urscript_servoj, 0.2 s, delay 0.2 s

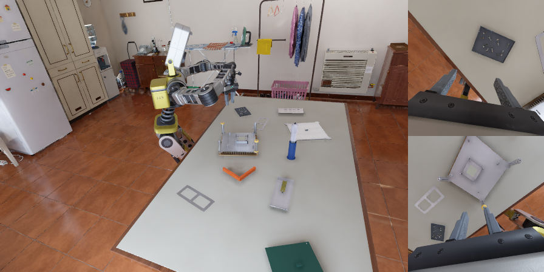R joints 112 59 -92 117 -72 99 -60, 370 -231 271, 1 0 -100, -87 -50 -1, 36. L joints 86 40 -81 94 -93 97 65, 475 180 171, -1 0 -100, 19 -98 -1, 85. Torso joints 366. Base. Camera 83 -1587 873, 6 85 -52, 99 -13 -9
servoj([1.9558, 1.0231, -1.6022, 2.0437, -1.2606, 1.7364, -1.0484]) # right
rq_move(172) # right
servoj([1.5039, 0.6932, -1.4153, 1.6375, -1.6163, 1.6889, 1.1309]) # left
rq_move(57) # left
set_torso([0.366])
set_base([0.000, 0.000, 0.0000])

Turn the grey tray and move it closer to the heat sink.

servoj([1.9862, 1.0175, -1.6243, 2.0316, -1.2379, 1.7362, -1.0562]) # right
servoj([1.5187, 0.5991, -1.4820, 1.4754, -1.6175, 1.6267, 1.7014]) # left
rq_move(30) # left
set_torso([0.361])
set_base([0.000, 0.000, -0.0003])
